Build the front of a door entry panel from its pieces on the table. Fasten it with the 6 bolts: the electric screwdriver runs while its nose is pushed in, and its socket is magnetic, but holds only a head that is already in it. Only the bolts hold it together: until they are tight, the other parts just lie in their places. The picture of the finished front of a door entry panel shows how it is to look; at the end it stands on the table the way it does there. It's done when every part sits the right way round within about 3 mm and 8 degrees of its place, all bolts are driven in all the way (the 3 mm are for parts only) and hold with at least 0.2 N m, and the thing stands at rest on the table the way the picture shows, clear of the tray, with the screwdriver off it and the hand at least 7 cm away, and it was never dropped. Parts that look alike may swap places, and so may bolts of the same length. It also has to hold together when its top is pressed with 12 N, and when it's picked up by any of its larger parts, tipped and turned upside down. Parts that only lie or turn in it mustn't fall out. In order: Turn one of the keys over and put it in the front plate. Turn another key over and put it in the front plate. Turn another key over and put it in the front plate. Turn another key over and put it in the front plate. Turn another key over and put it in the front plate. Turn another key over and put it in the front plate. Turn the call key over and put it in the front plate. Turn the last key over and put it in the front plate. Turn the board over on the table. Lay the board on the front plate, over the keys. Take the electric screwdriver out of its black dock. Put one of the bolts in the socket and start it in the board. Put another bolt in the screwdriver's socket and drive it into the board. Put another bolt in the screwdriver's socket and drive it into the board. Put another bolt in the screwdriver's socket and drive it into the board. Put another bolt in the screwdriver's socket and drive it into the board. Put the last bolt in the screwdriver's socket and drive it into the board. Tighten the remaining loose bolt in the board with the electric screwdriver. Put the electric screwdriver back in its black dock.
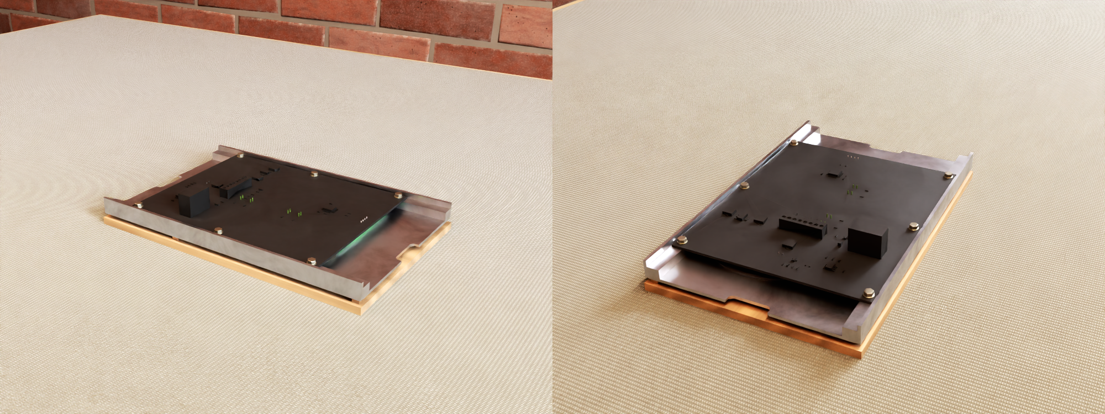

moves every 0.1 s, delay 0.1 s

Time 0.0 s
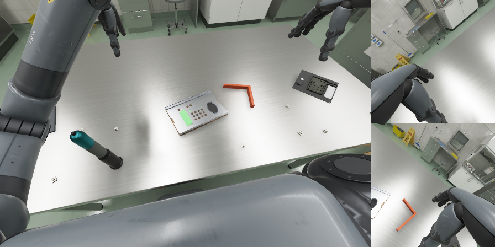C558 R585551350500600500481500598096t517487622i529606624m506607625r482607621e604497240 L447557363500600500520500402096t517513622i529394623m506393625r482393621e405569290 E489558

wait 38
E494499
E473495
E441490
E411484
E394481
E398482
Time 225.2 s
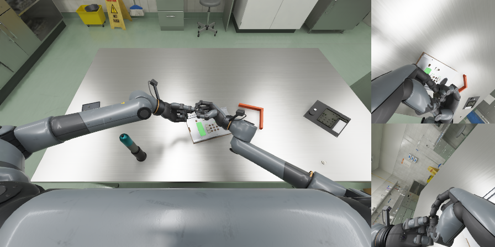C560 R510624340400500498498526596000t517536608i525555609m506545564r486543557e608599248 L507623339600500501500401487002t516467624i525440625m506456570r487459561e390578279 E500560

Lm500500497
Lr500499499
hold
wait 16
Rt501503499i500497498
Rt500501500i500499500
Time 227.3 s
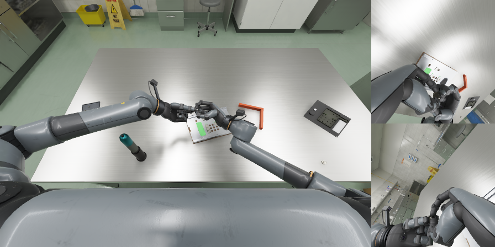C560 R510624340400500498498526596000t517536608i525555609m506545564r486543557e608599248 L507623339600500501500401487002t516467624i525440625m506456567r487458560e390578279 E500560

Rt500499500i500501500
Rt500498500i500502500
Rt500497500i500503500
Rt500496500i500505500m500499504r500499503 Lt502494499
Rm500499507r500499505
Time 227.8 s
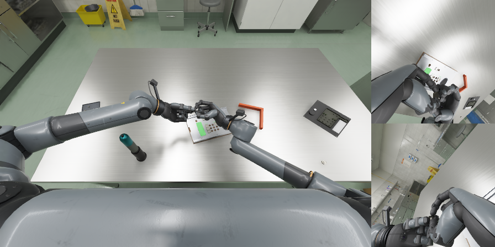C560 R510624340400500498498526596002t517533608i525559610m506545565r487542557e608599248 L507623339600500501500401487002t516467624i525440625m506456567r487458560e390578279 E500560

Rm500499507r500499505
Rm500500506r500499506
Rm500500504r500499505
R501500500m500500503
R505499500i500500499r500500502 L499500500
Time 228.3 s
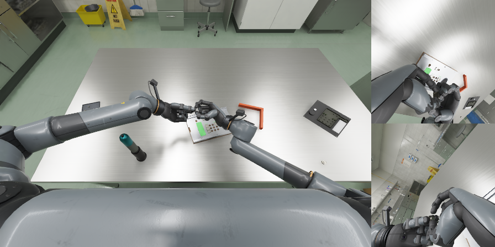C560 R510624340400500498498526596005t517531608i525561610m506544574r487540566e608599248 L507623339600500501500401487002t516467624i525440625m506456567r487458560e390578279 E500560

R509499500 L497500500
R511500500 L494499500
R516503499 L495500501502502501500
R523507496 L497503502505506501500
R531511493501502495500 L501505503510511502500
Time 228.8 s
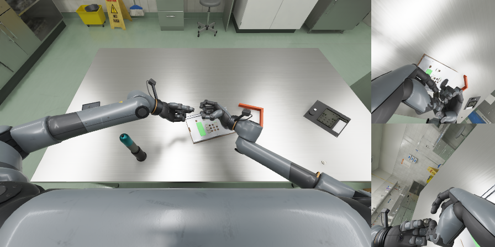C560 R520626340400501499499526596005t517531608i525561609m506544575r487540567e612595245 L505624340600501495500402482002t516467624i525440625m506456567r487458560e390577279 E500560

R538513491504503485500 L504506503514515503500
R541514488506504477500 L507508503516517503500
R544514487507505474500 L509508504518518504500
R545514487506505473500 L510508504519519504500
R546512487505505473500 L511508504519519504500
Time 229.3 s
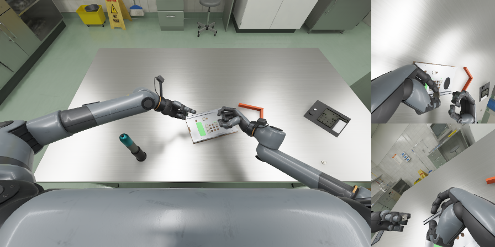C560 R544635334410543510516512598005t517531608i525561609m506544575r487540567e620582233 L509629340592514465495413452002t516467624i525440625m506456567r487458560e396579285 E500560

R546510487505505474500 L513508504519518504500
R547509487504504475500 L514507503519517505500
R547509487503504476500 L514506502519517505500
R547509487502503477500 L514505502519517505500e514497514
R548509487502503479500 L514505502520517505500
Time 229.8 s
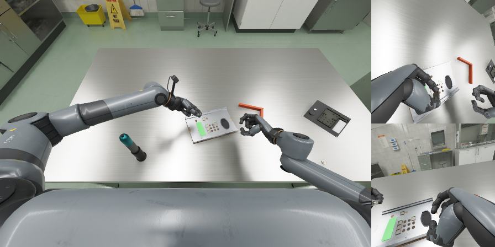C560 R568640328437575518525497597005t517531608i525561609m506544575r487540567e624567222 L515633341577536447483431429002t516467624i525440625m506456567r487458560e404580293 E500560

R549508488501503480500e502478487 L514506502520516505500
R549507488500503481500 L514506500520516505500
R549508488499502483500 L515506501520516505500
R550509488499501484500 L515507500519516506500
R551508489498500485500 L515506499520516506500
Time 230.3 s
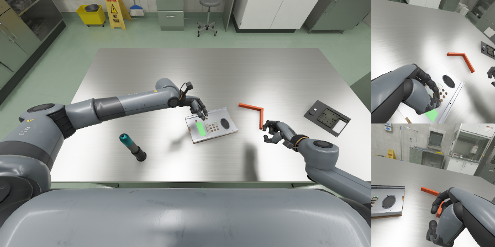C560 R596645321466592521526488596005t517531608i525561609m506544575r487540567e625558215 L522637342554563445464458417002t516467624i525440625m506456567r487458560e412580299 E500560

R551507488498500486500 L515505499520516506500
R551506487498499487500 L515505499520516506500
R552505487497499488500 L515506499520516507500
R553504489496498490500 L515506498520515507500e516496509
R552504490496497491500 L516506497519515507500
